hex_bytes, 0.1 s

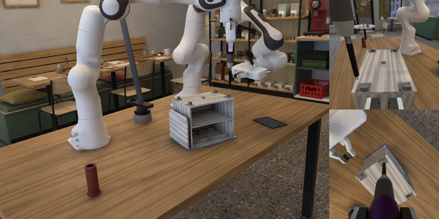R 275 166 1379, 0 100 0, -18 0 -98, 36. L 326 309 1469, -90 16 -40, -41 0 91, 9. Camera 1343, -2 30 96, 100 6 0

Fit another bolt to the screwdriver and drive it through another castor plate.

80F80684D800800800AA97FB7FA7B5800800800E0C
